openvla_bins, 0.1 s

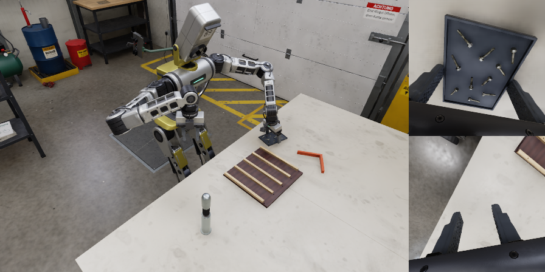R -58 6 1104, 0 77 63, 100 1 -1, 44. L 416 3 1567, 23 67 71, -49 -55 68, 96. Base. Camera 1011, 0 -77 -63

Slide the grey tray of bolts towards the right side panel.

128 128 128 128 128 128 103 128 128 129 128 128 128 199 128 128 128
